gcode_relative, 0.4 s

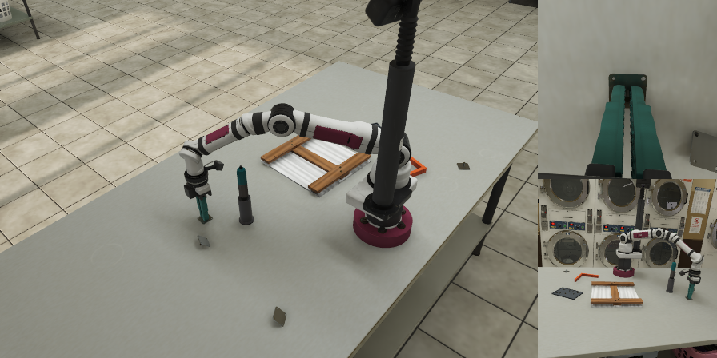R 443 323 16, -1 0 -100, -99 17 1, 5. Camera -442 906 975, 55 -55 -62, -73 -68 -5

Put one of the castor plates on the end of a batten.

G91 G1 X0.4 Y-0.7 Z4.1 A0.0 B0.0 C-0.3 S0.0
